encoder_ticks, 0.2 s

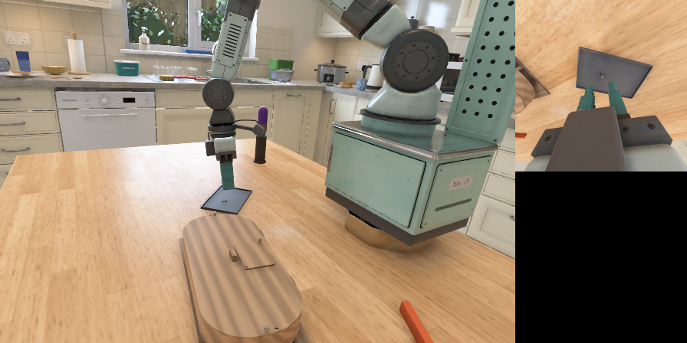R joints 46 50 8 118 -14 20 -9, 294 -267 59, -9 10 -99, -32 -94 -7, 28. Camera 606 414 370, -47 -81 -35, -87 48 7
2572,2615,2136,3394,1890,2280,1946,28

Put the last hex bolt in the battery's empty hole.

2622,2653,2166,3308,1987,2451,1997,28
